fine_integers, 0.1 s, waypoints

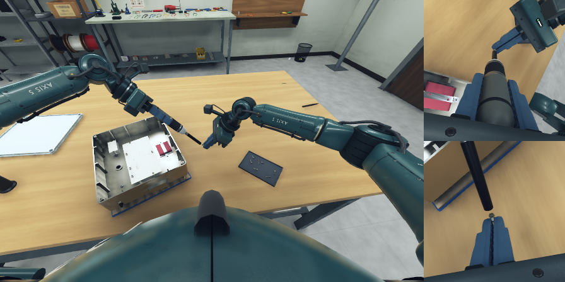R 492 20 70, 0 57 -82, 100 0 0, 2. L 488 148 200, 1 -65 -76, -76 -50 41, 29. Base. Head 0 48. Camera 108 0 520, 67 0 -74, 0 -100 0
49176,1975,6989,-18738,-18811,-5818,162,48842,14786,20041,22518,-10378,3968,2939,0,0,0,4,8386

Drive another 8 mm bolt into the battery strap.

49149,2068,6907,-18739,-18812,-5821,6,48871,14056,19572,22495,-10371,3986,1563,11,-58,0,65,8376
